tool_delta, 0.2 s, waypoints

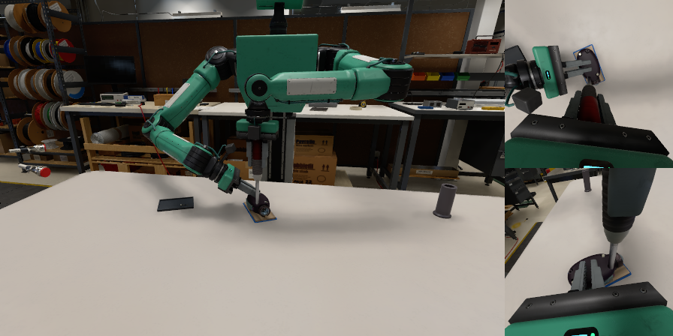R 11 353 779, 85 53 0, 0 0 -100, 10. L 15 237 736, 0 100 0, 96 0 -26, 30. Base. Camera 1170, 0 33 95, 100 0 0

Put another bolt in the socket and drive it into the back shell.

R498500501500500500501 L500500506500500501470 B500500500
